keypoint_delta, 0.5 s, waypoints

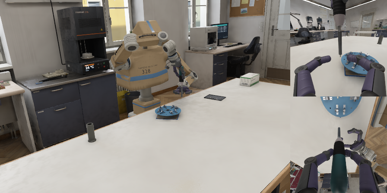R 224 388 1588, 34 92 20, -49 0 87, 24, tips 0 -19 145, 0 21 146. L 236 521 1624, -16 0 -99, -99 0 16, 38, tips 0 28 132, 0 -26 131. Base. Camera 643, -2 31 95, 100 7 0

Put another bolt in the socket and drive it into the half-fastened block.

R464530475493501498516500477t500527487i500460478 L445459472516500493531500503t500503498i500497500 B500500500
